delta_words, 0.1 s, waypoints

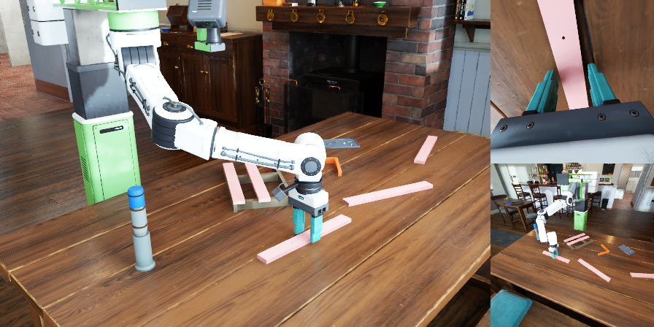R 140 605 1052, -1 100 1, -63 -1 78, 47. Base. Camera 625, -1 36 93, 100 3 0

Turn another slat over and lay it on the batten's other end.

R up 1 cw 1 tipright 1 close 40 B500500500
